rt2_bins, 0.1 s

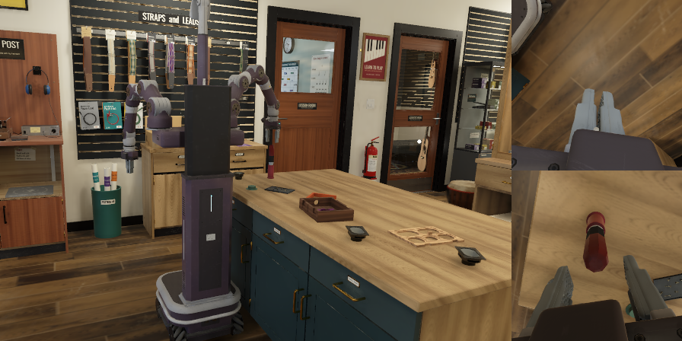R 258 -575 246, 0 0 -100, -86 -51 0, 58. L 462 276 57, 1 0 -100, 82 57 1, 8. Base. Camera -2029 662 554, 88 -43 -19, -44 -90 3

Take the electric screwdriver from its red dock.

0 129 129 122 128 128 128 98 128 128 128 128 128 128 231 128 128 128
